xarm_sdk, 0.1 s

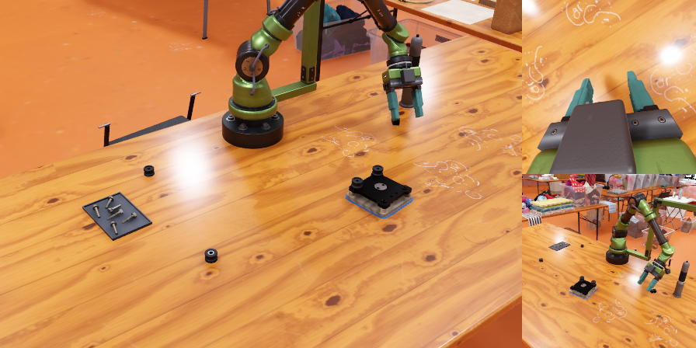R 247 338 66, 55 -22 -81, -36 -93 0, 60. Camera 1199 -852 815, -68 50 -54, 59 81 1
arm.set_servo_cartesian([246.7, 338.4, 66.2, 179.7, -36.0, -21.2])
arm.set_gripper_position(539)

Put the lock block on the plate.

arm.set_servo_cartesian([247.6, 338.9, 40.2, 179.8, -36.1, -21.2])
